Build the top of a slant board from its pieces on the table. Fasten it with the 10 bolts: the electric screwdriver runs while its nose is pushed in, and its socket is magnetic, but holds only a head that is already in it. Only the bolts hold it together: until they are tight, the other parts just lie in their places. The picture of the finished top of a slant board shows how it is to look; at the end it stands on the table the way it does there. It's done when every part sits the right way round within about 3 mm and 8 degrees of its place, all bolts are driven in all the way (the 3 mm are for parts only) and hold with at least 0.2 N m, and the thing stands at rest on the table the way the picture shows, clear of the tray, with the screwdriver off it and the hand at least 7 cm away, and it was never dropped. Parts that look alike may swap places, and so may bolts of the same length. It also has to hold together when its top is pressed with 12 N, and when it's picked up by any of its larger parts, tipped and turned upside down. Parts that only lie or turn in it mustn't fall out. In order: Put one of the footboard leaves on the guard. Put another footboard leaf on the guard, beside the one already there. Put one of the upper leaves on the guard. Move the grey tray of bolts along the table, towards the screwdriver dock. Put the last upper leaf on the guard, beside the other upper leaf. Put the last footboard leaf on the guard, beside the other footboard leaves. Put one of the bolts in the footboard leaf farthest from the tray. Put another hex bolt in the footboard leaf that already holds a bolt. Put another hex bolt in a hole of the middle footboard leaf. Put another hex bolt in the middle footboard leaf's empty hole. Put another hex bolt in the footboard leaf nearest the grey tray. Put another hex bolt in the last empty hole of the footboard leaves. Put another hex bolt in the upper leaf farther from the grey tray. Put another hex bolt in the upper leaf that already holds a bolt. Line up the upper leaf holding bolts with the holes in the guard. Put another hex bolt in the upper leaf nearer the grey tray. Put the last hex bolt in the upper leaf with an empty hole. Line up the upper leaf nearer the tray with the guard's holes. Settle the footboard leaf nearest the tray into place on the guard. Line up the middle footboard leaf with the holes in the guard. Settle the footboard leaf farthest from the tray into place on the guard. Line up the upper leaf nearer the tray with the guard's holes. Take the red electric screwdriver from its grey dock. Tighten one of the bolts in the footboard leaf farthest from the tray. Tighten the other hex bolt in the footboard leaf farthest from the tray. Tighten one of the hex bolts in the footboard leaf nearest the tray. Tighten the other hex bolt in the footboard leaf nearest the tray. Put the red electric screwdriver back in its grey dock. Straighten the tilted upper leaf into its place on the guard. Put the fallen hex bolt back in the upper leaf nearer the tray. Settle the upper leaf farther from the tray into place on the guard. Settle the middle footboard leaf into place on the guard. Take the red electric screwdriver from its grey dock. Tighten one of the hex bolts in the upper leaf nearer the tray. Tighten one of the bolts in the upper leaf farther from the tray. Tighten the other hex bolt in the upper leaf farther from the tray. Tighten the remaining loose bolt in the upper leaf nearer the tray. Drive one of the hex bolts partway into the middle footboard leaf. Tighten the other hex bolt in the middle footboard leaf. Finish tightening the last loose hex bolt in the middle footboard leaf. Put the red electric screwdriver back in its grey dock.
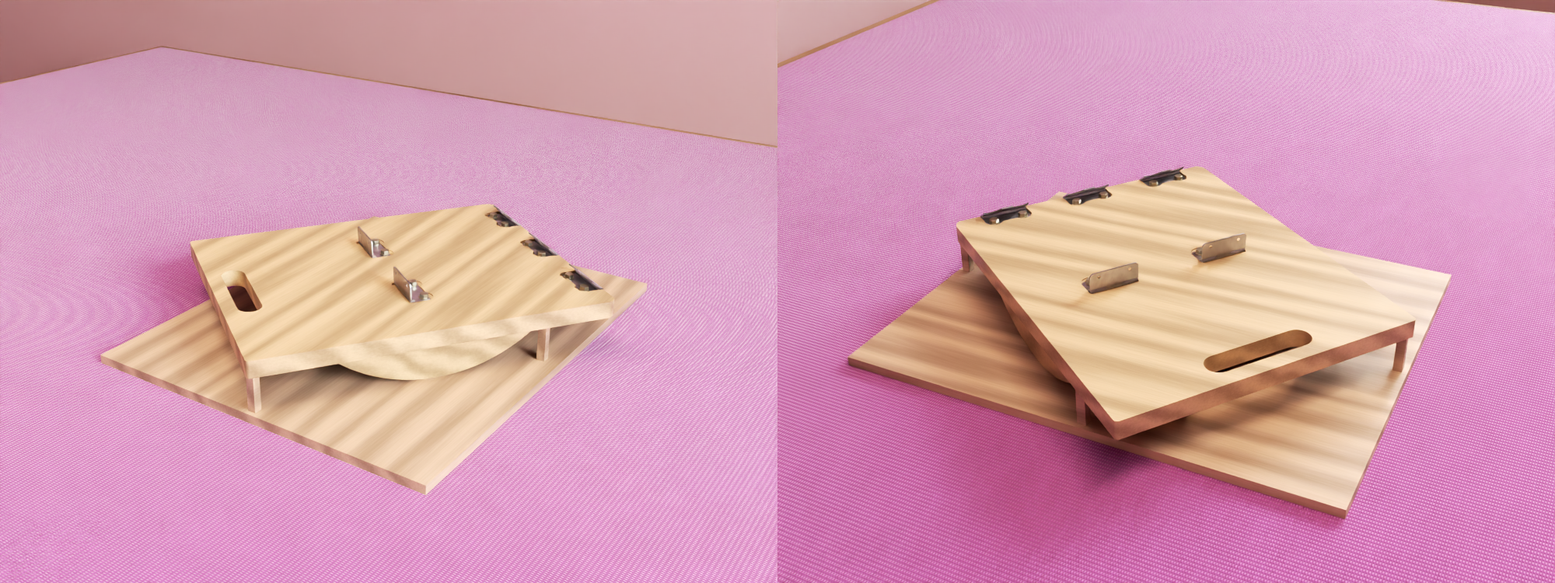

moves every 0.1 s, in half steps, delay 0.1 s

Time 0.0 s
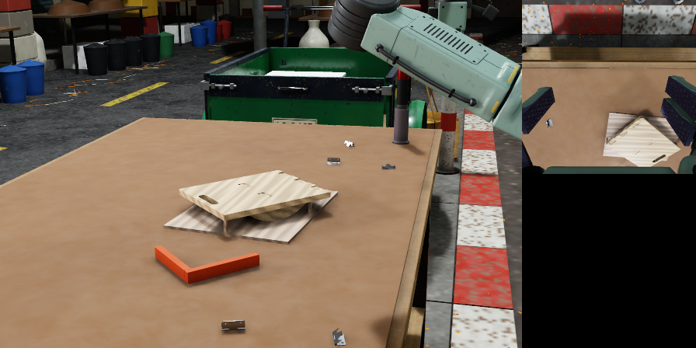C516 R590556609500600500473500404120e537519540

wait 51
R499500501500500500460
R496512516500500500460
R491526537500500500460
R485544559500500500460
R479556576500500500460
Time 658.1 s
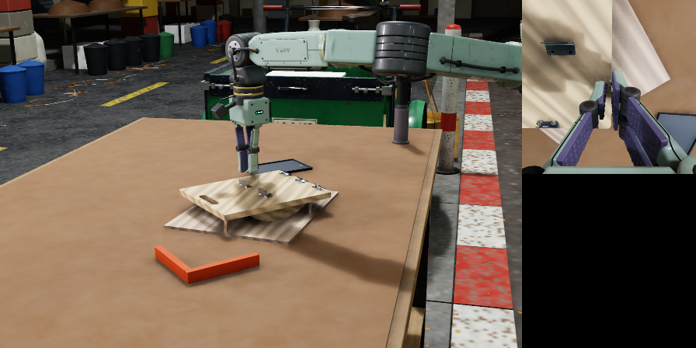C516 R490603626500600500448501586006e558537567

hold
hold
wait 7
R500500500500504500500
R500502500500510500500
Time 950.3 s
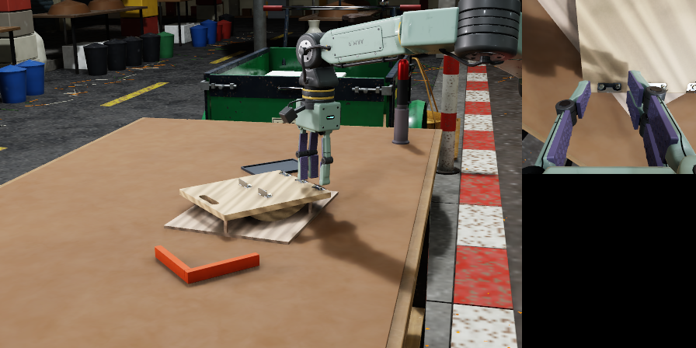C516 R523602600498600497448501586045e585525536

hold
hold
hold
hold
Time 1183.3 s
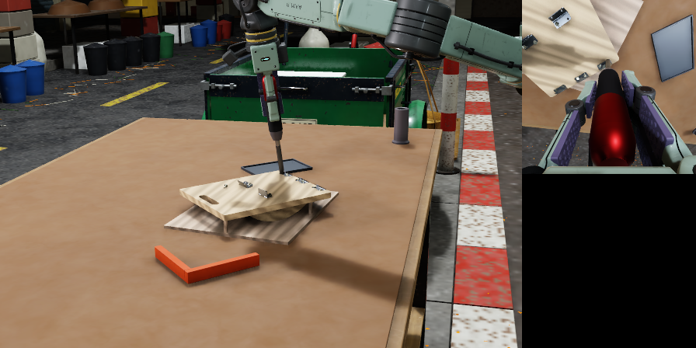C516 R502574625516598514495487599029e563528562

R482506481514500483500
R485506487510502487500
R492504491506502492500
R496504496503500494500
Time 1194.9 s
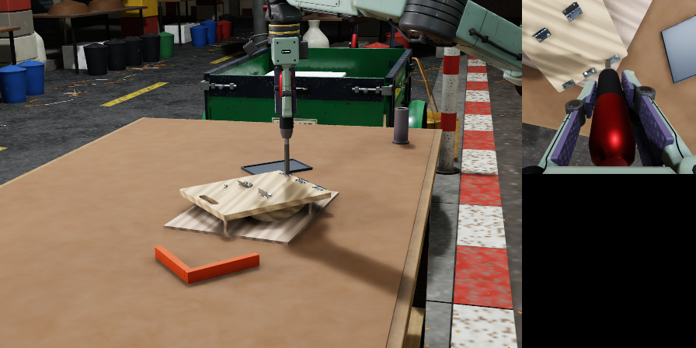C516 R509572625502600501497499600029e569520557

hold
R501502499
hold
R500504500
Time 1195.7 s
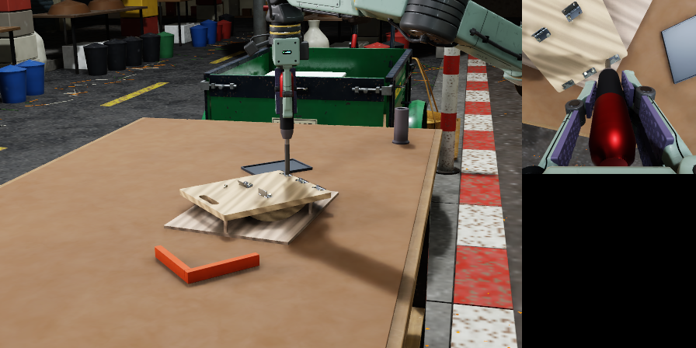C516 R510572625501600501497499600029e569520557

R500508500
hold
hold
hold
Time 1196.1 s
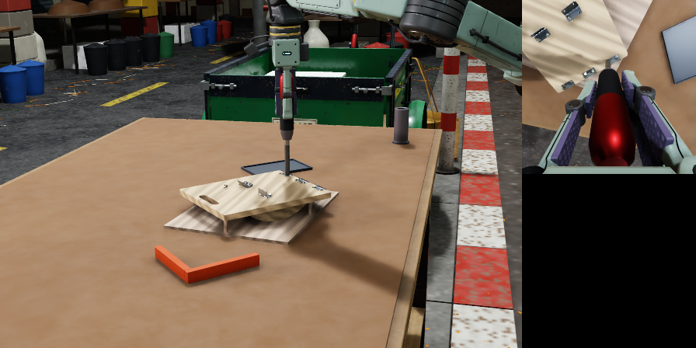C516 R510573625501600501497499600029e569520557

hold
hold
hold
hold
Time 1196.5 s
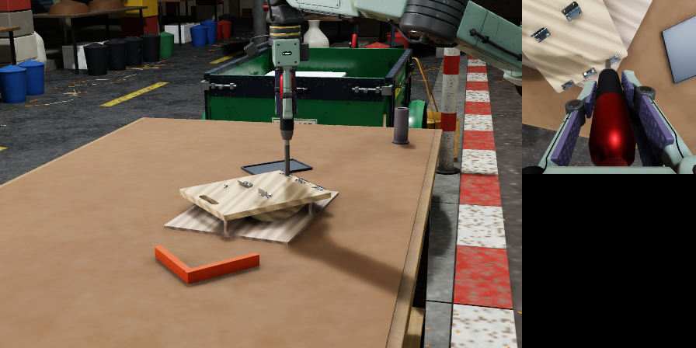C516 R510573625501600501497499600029e569520557

hold
hold
R500506500
hold
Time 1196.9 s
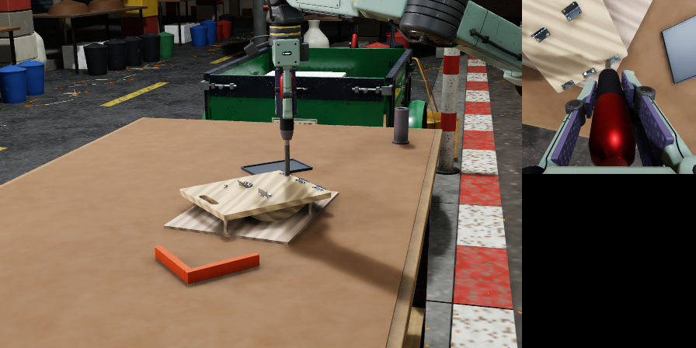C516 R510573625501600501497499600029e569520557

R499508501
R499510501
R500510500
hold
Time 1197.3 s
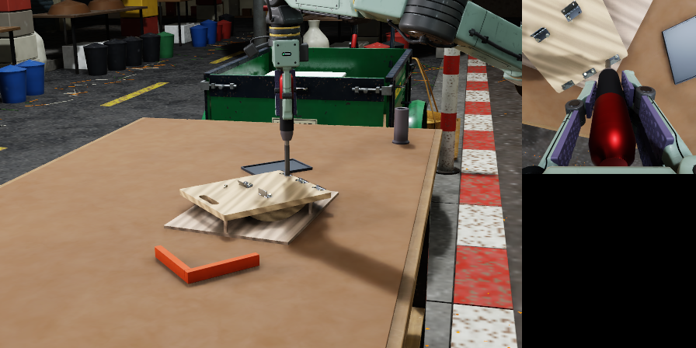C516 R510573625502600501497499600029e569520557

R500508500
R500510500500500500500
hold
hold
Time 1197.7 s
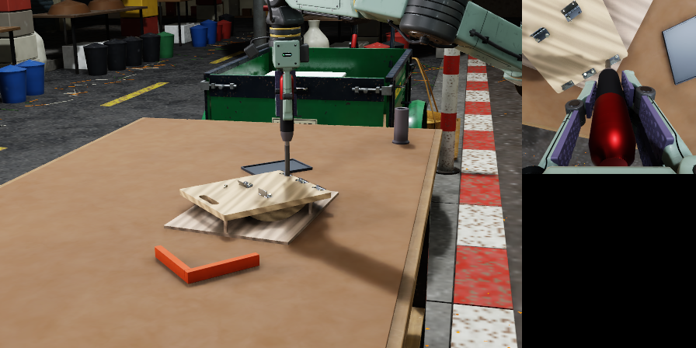C516 R510574625501600501497499600029e569520557

R499510501
hold
R499510501
hold
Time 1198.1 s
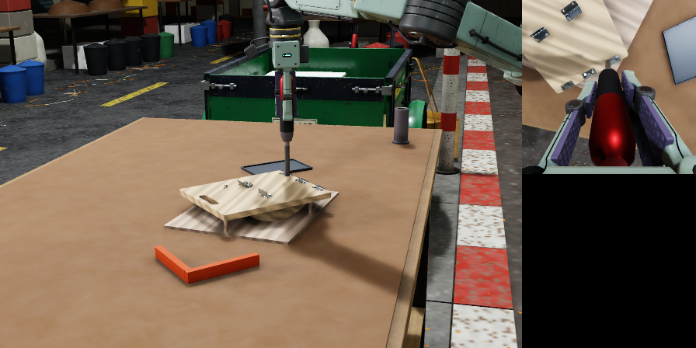C516 R510574625501600501497499600029e569520557

R499510501
hold
hold
hold
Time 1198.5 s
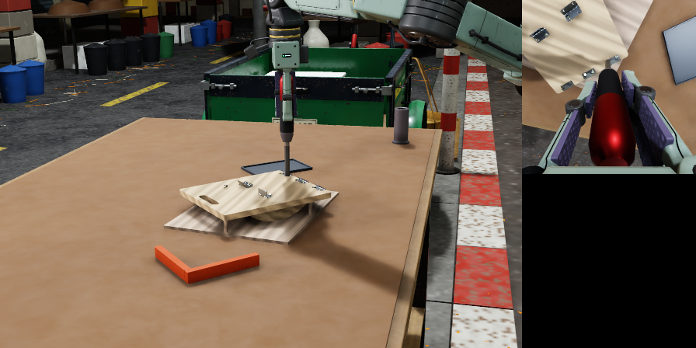C516 R510574625501600501497499600029e568520557

hold
hold
hold
hold
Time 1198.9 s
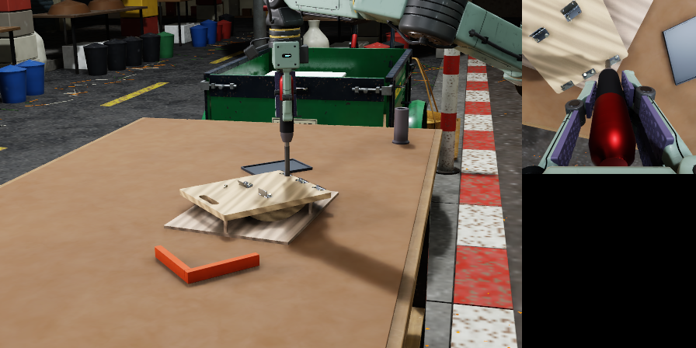C516 R510574625501600501497500600029e568520557

hold
hold
hold
hold
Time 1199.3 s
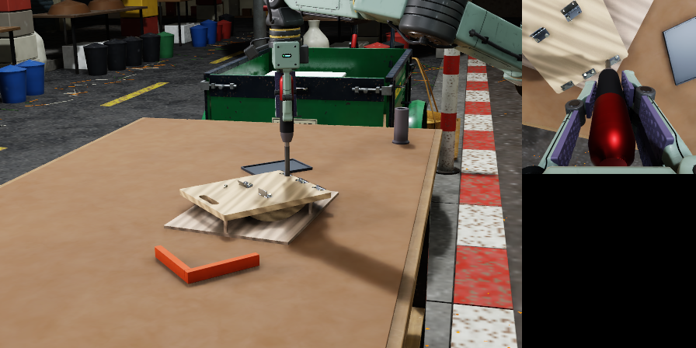C516 R510574625501600501497499600029e568520557

hold
hold
hold
hold
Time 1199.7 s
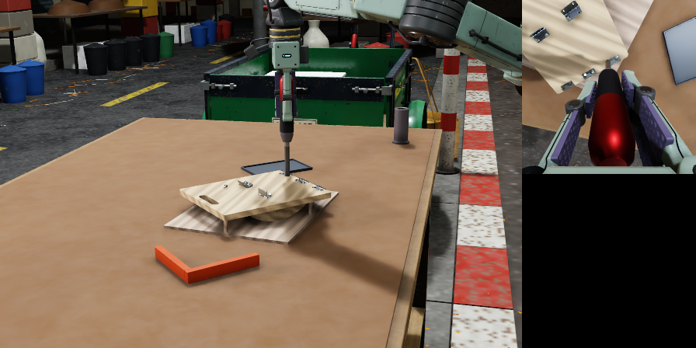C516 R510574625501600501497499600029e568520557

hold
hold
hold
hold
hold
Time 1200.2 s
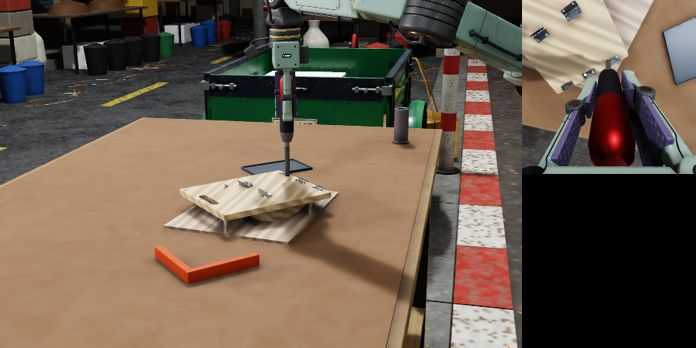C516 R510574625501600501497499600029e568520557

hold
hold
hold
hold
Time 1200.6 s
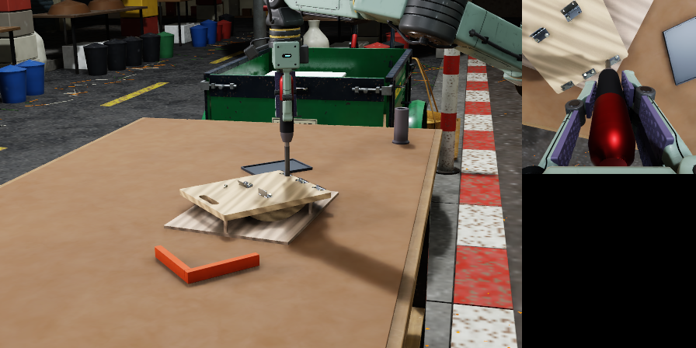C516 R510574625501600501497499600029e568520557

hold
hold
hold
hold
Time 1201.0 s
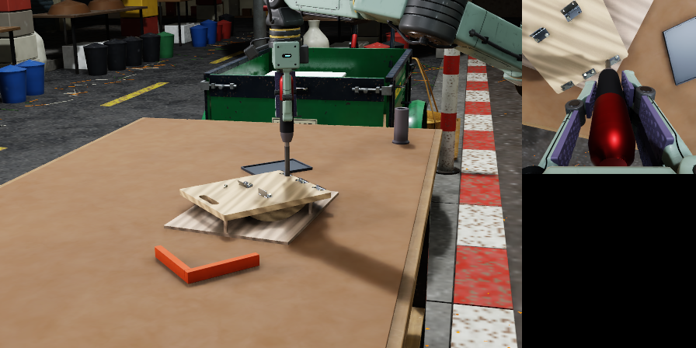C516 R510574625501600501497499600029e568520557

hold
hold
hold
hold
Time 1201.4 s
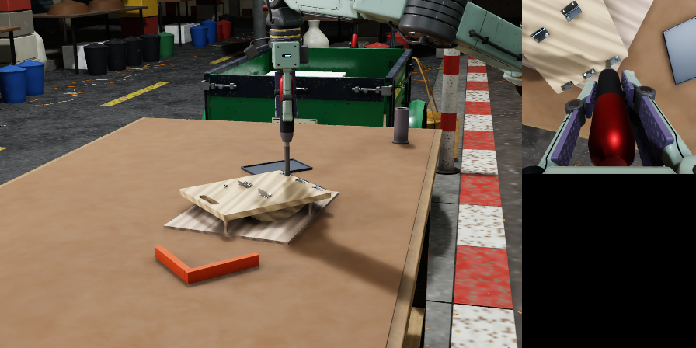C516 R510574625501600501497499600029e568520557

hold
hold
hold
hold
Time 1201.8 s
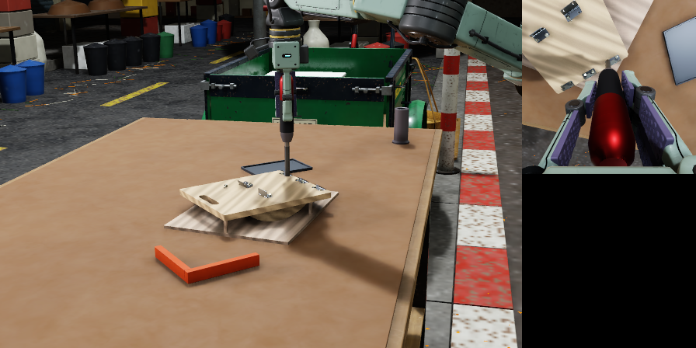C516 R510574625501600501497499600029e568520557

hold
hold
hold
hold
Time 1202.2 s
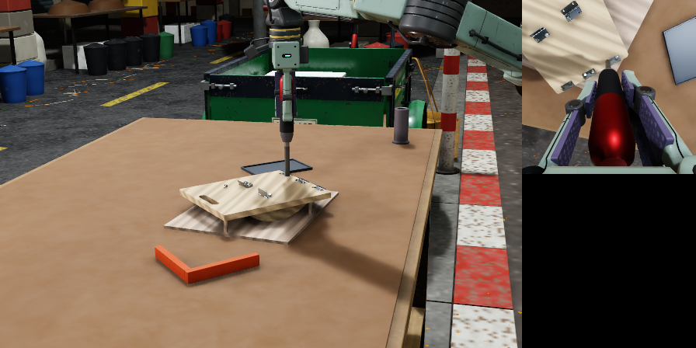C516 R510574625501600501497499600029e568520557

hold
hold
hold
hold
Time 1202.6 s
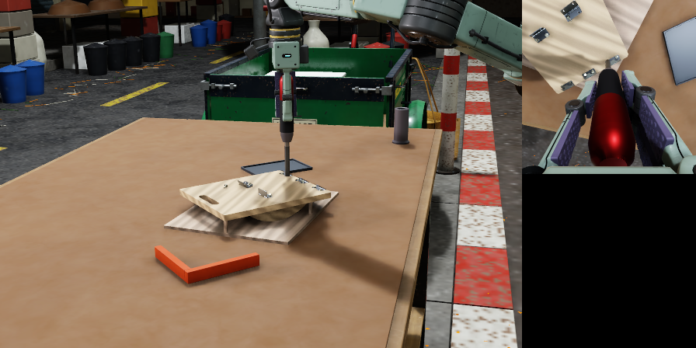C516 R510574625501600501497499600029e568520557

hold
hold
hold
hold
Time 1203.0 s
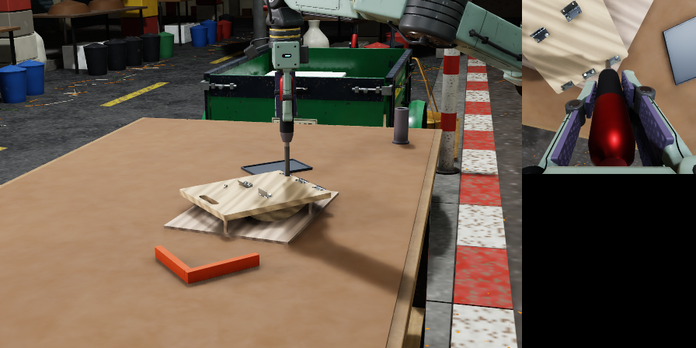C516 R510574625501600501497499600029e568520557

hold
hold
hold
hold
